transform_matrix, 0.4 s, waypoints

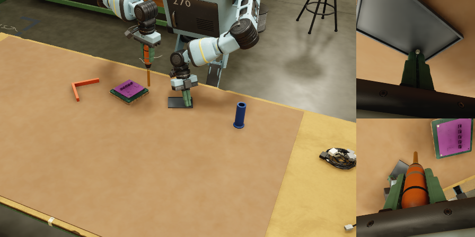R 528 -25 253, 0 0 -100, -31 -95 0, 31. L 466 138 19, 29 32 -90, -74 67 0, 2. Base. Camera 1855 671 1161, -71 -30 -64, -40 92 2
right matrix: 0.950 -0.311 -0.001 0.528 -0.311 -0.950 0.002 -0.025 -0.002 -0.001 -1.000 0.253; gripper: 0.031
left matrix: -0.604 -0.742 0.290 0.466 -0.668 0.670 0.323 0.138 -0.434 0.002 -0.901 0.019; gripper: 0.002
base: 0.000 0.000 0.000

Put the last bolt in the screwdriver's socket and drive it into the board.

right matrix: 0.950 -0.311 -0.001 0.527 -0.311 -0.950 0.001 -0.025 -0.002 -0.001 -1.000 0.254; gripper: 0.000
left matrix: -0.602 -0.748 0.279 0.469 -0.681 0.664 0.310 0.135 -0.417 -0.004 -0.909 0.030; gripper: 0.000
